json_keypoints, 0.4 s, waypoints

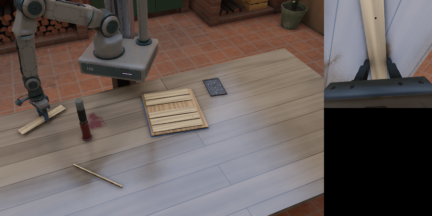R 396 -250 22, 0 0 -100, -47 -88 0, 42. Base. Camera 1377 596 1097, -73 -17 -66, -23 97 0
{"arm": {"points": [395.6, -249.3, 142.3, 410.1, -222.4, 22.2, 381.1, -276.9, 22.4]}, "base": [0.0, 0.0, 0.000]}

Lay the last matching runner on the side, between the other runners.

{"arm": {"points": [418.7, -196.9, 283.2, 426.4, -172.9, 162.9, 410.2, -223.1, 163.4]}}
